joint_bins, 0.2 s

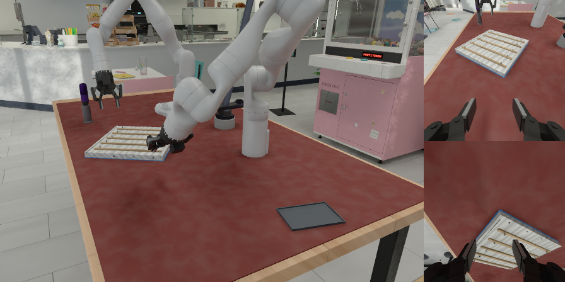R joints 4 32 4 108 -38 47 -63, 488 -193 121, 0 42 -91, -100 2 1, 60. L joints -66 57 -47 101 -7 60 121, 434 380 119, 0 -77 -64, -100 0 0, 60. Camera 730 1251 489, -44 -82 -36, -88 47 0

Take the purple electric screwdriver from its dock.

136 120 144 110 155 148 108 179 128 128 128 128 128 128 128 180
